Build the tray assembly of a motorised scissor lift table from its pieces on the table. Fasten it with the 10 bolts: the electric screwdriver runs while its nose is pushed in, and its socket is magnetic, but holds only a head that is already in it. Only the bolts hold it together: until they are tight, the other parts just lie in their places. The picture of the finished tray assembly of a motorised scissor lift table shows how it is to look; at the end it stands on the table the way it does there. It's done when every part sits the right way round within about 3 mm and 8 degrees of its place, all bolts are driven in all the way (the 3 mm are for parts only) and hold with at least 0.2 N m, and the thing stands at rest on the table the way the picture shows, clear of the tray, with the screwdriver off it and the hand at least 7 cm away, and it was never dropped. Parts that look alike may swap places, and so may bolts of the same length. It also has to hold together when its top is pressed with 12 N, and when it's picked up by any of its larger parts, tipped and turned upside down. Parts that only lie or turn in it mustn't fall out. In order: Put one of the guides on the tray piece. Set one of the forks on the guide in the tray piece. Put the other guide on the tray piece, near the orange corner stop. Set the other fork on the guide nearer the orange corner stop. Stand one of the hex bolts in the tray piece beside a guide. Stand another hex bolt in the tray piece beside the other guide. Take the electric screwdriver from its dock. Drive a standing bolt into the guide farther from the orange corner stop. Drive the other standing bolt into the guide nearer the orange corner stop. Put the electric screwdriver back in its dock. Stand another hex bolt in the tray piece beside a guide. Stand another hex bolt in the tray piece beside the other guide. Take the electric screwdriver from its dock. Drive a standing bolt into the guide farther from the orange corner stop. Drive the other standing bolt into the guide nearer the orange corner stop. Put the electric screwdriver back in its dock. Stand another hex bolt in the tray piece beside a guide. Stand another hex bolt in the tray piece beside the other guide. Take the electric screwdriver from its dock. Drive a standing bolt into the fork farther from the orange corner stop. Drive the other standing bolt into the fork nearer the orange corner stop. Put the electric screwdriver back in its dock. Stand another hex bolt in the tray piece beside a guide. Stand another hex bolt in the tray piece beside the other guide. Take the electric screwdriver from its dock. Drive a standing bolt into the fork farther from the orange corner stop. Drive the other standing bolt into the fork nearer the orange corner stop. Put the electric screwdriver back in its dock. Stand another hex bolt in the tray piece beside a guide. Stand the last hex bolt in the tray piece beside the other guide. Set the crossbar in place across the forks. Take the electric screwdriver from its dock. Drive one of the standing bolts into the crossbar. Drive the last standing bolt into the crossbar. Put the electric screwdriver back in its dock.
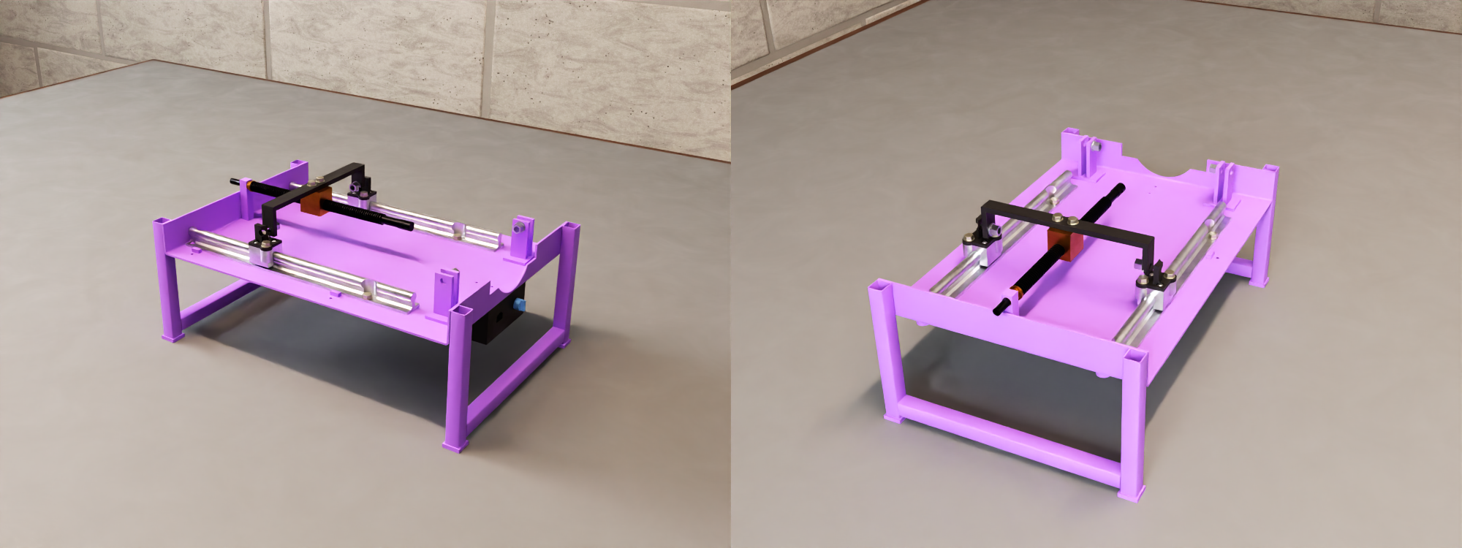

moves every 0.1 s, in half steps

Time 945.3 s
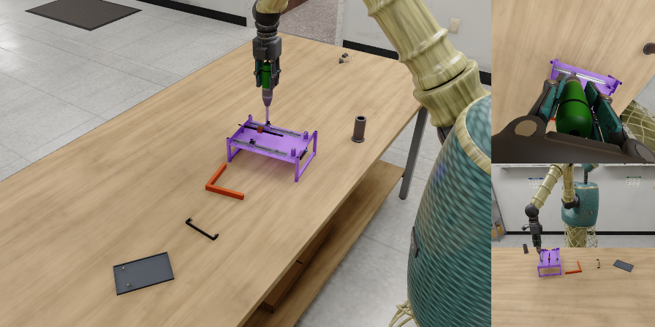C538 R515675586501600500589499454035e546544497

hold
hold
hold
hold
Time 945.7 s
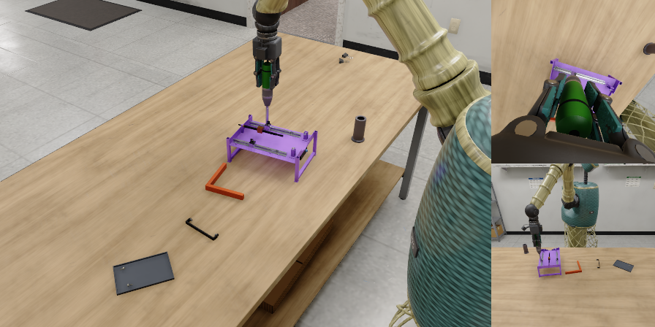C538 R515675586501600500589499454035e546544497

hold
hold
hold
hold
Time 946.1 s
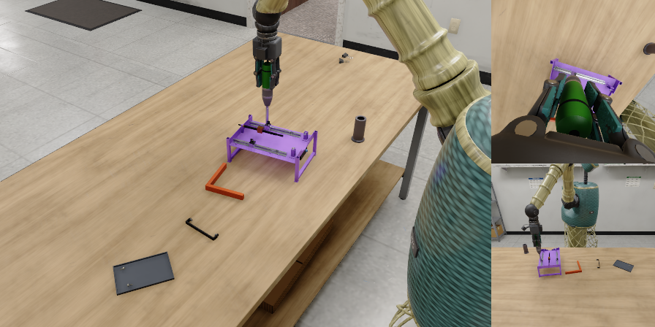C538 R515675586501600499589499454035e547544497

hold
hold
hold
hold
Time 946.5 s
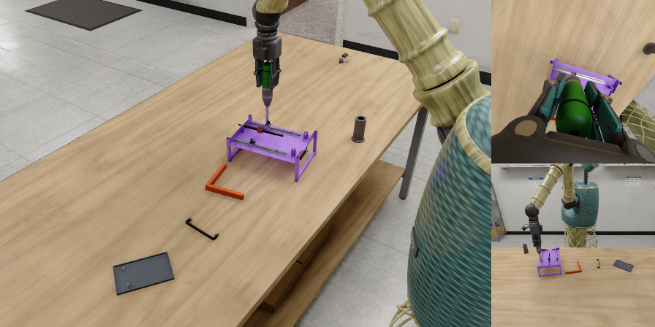C538 R515675586501600499589499454035e547544497

hold
hold
hold
hold
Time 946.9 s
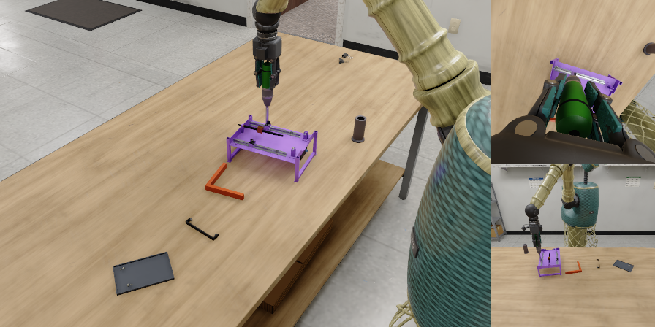C538 R515675586501600499589499454035e547544497

hold
hold
hold
hold
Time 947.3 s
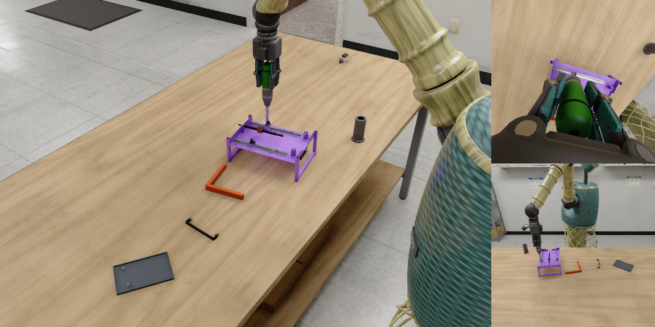C538 R515675586501600499589499454035e547544497

hold
hold
hold
hold
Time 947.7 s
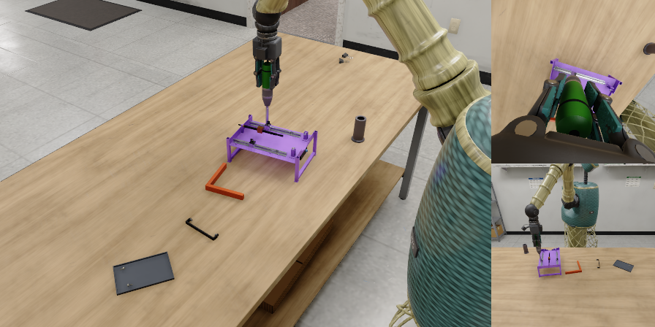C538 R515675586501600499589499454035e547544497

hold
hold
hold
hold
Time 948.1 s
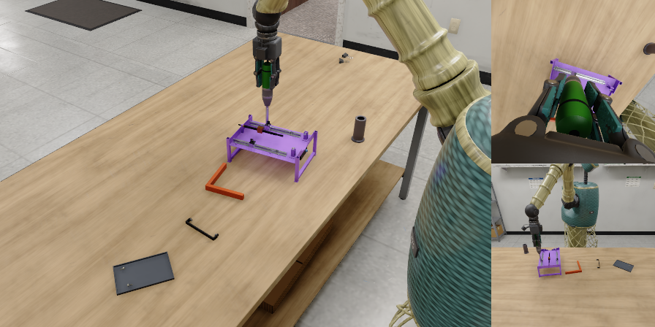C538 R515675586501600500589499454035e547544497

hold
hold
hold
hold
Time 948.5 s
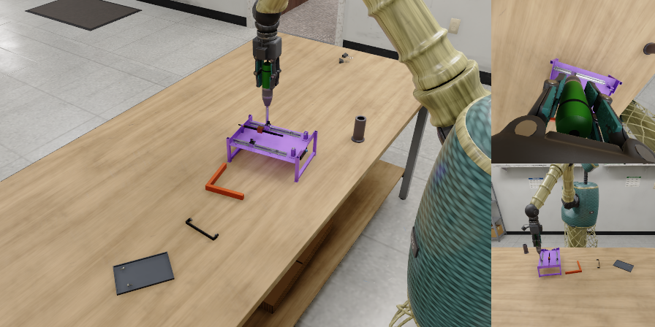C538 R515675586501600500589499454035e547544497

hold
hold
hold
hold
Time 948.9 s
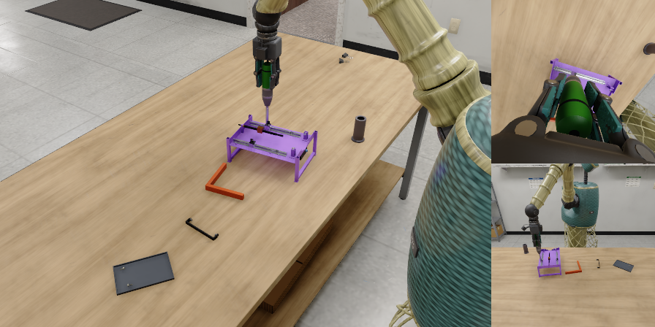C538 R515675586501600499589499454035e547544497

hold
hold
hold
hold
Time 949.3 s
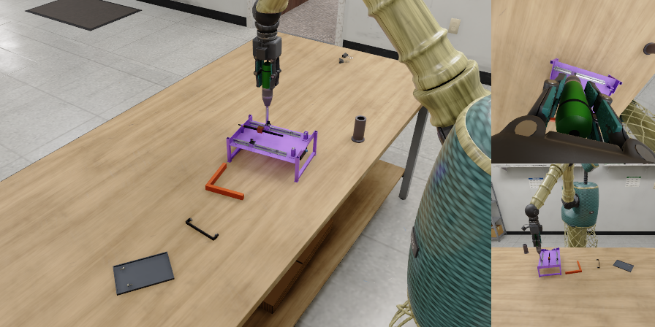C538 R515675586501600499589499454035e547544497

hold
R500506500
R500504500
R499502499500502500500
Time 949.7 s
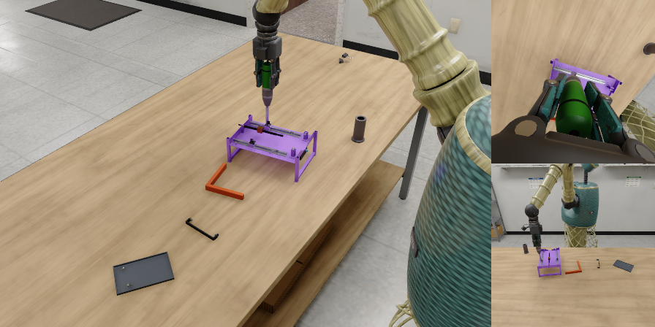C538 R515675586501600499589499454035e547543497

R499496499
R499490499
R500480497501500501500
R501466496503500500500
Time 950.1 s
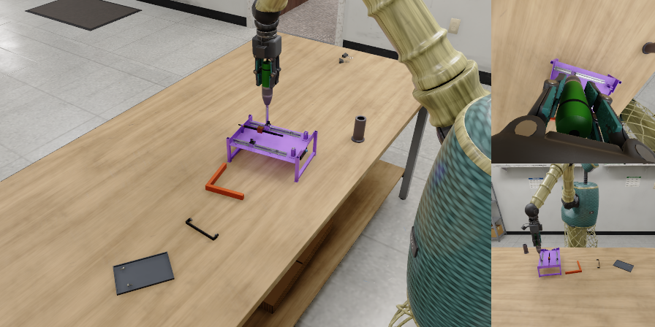C538 R515673586501600499588499453035e547543496

R503452489
R507448479
R512446472
R519448462
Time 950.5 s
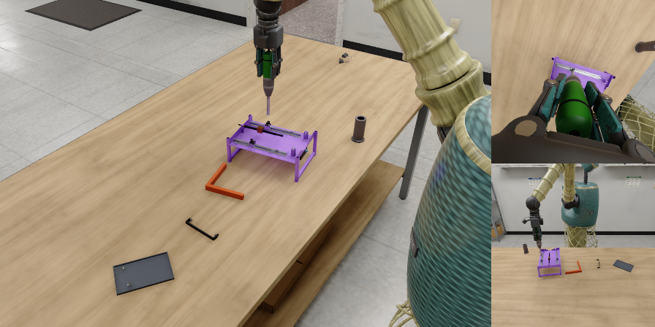C538 R516664583501600501588500453035e550537488

R525450448
R530454433
R534462423
R537478420
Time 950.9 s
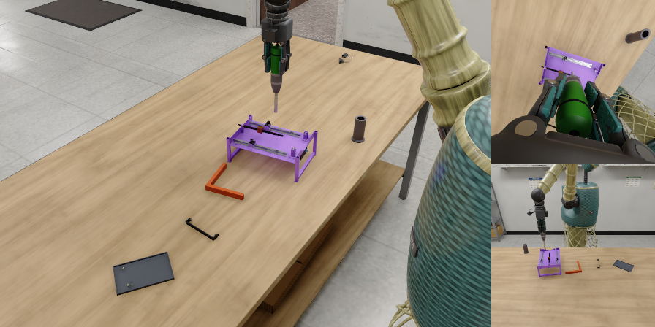C538 R523654568501600501588500453035e557529474

R535494421
R533512421
R530522424
R525530437
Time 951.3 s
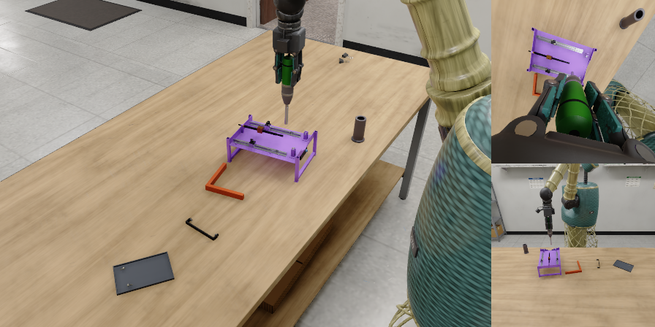C538 R530656551501600501588500453035e562524462

R522538448
R516540462
R512538475
R506528486
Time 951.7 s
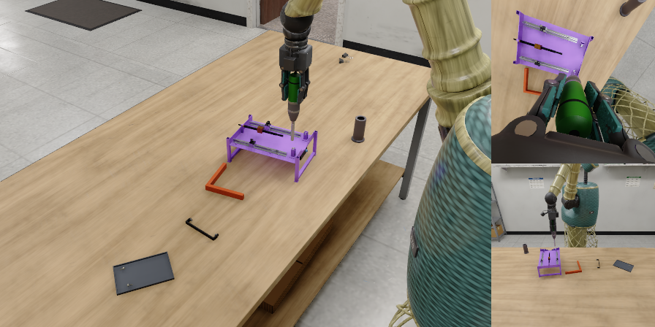C538 R534665543501600501588499453035e562524461

R502518493
R500510497
R500506500
hold
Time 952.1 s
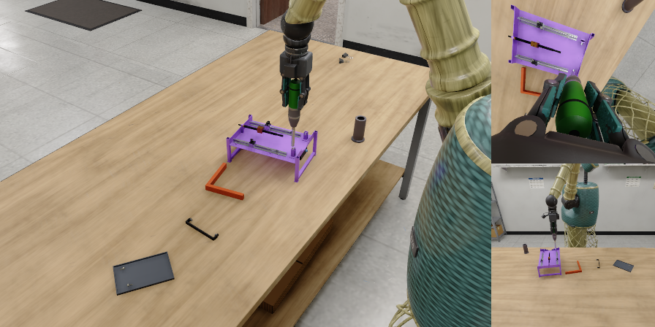C538 R534669542501600501588499453035e560525463

hold
hold
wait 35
R500500497
R500504494
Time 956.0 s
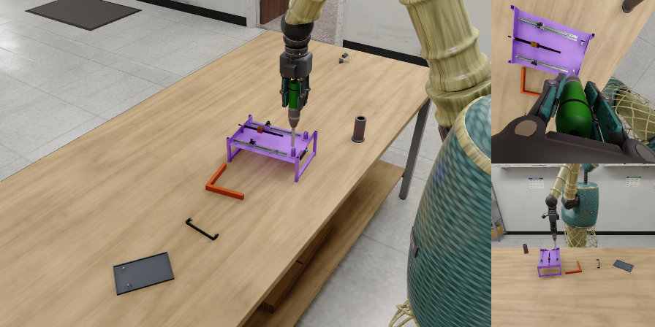C538 R534669542501600501588499453035e560525463

R502506493
R501506496
R503504497
R501508499
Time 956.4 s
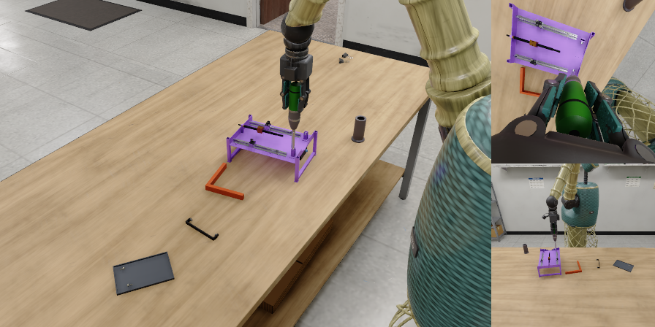C538 R534670541501600501588500453035e560525463

R500508500
R500508500
R500508500499500499500
hold
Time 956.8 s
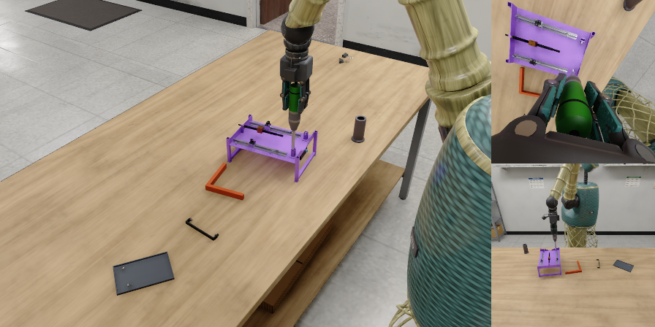C538 R534671542501600501588499453035e560525464

hold
R501506499
hold
hold
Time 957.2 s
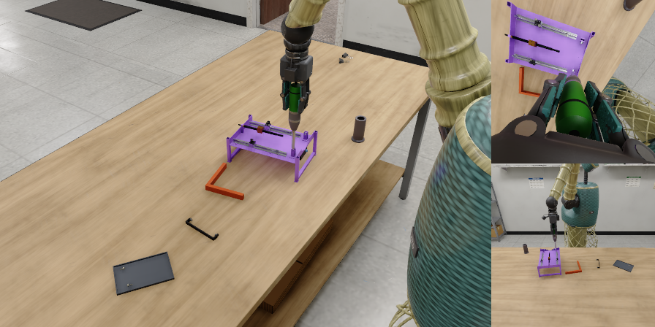C538 R534671542501600500588499453035e560525464

hold
hold
R500506500
hold
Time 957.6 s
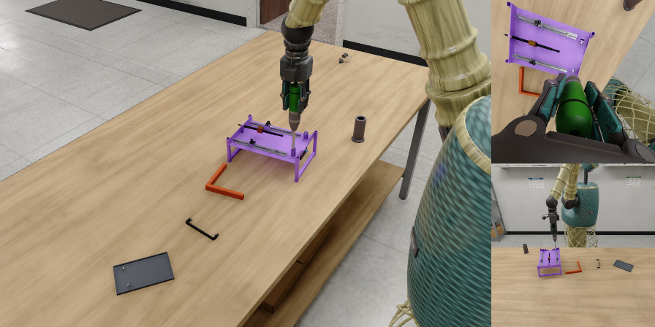C538 R534671542501600500588499453035e560525464

R501502499
R500498500
R501494499
R503492497
